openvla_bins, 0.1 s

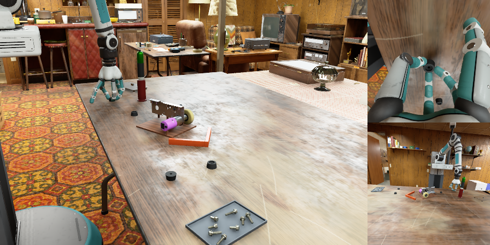R -333 -116 1481, 0 94 34, 88 16 -44, 23, tips 0 -20 145, 97 -32 141, 12 16 145, -11 15 145, -98 -31 140. Base. Camera 437, 0 -94 -35

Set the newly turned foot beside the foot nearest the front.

137 130 117 128 137 131 32 128 128 128 128 128 128 128 128 128 128 128 128 128 128 128 128 128 128
